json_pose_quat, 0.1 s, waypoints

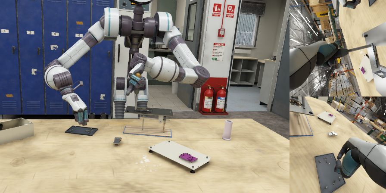R 665 -364 48, -5 11 -99, 88 47 0, 0, tips 24 46 133, 27 71 135, 9 54 93. L 710 -43 262, 77 49 -41, -56 83 -5, 0, tips 85 -118 98, 31 -41 86, 8 -44 69. Base. Camera 1966 -312 532, -95 20 -24, 19 98 6
{"right": {"position": [0.665, -0.364, 0.048], "rotation": [0.052, -0.513, -0.856, -0.034], "gripper": 0.000, "thumb": [0.024, 0.046, 0.133], "index": [0.027, 0.071, 0.135], "middle": [0.009, 0.054, 0.093]}, "left": {"position": [0.710, -0.043, 0.262], "rotation": [0.527, -0.258, 0.798, 0.138], "gripper": 0.000, "thumb": [0.085, -0.118, 0.098], "index": [0.031, -0.041, 0.086], "middle": [0.008, -0.044, 0.069]}, "base": [0.000, 0.000, 0.000]}

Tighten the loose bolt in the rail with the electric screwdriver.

{"right": {"position": [0.665, -0.363, 0.049], "rotation": [0.054, -0.514, -0.856, -0.035], "middle": [0.009, 0.055, 0.092]}, "left": {"position": [0.709, -0.043, 0.258], "rotation": [0.528, -0.258, 0.797, 0.141], "thumb": [0.083, -0.118, 0.098], "index": [0.031, -0.041, 0.080], "middle": [0.007, -0.049, 0.068]}, "base": [0.001, 0.000, 0.000]}
